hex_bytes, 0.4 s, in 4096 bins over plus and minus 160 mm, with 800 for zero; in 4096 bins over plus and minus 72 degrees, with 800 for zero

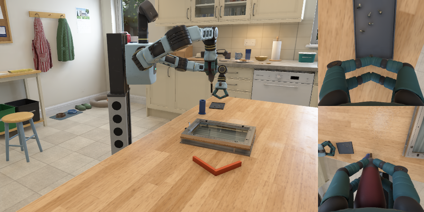R 292 208 1368, 12 97 22, -39 25 -89, 7, tips 19 -11 129, 19 12 129, -19 10 128, -19 -11 129. L 439 462 1710, -9 97 -23, -94 0 34, 0, tips 19 5 109, 19 -5 109, -19 -5 108, -19 5 108. Base. Camera 485, 0 28 96, 100 1 0

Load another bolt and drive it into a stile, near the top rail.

7E07B081E800800800FFF8008008008008008008008007F480080080099A9277DB7EC9B2811FFF800800800800800800800800800800800800800800800
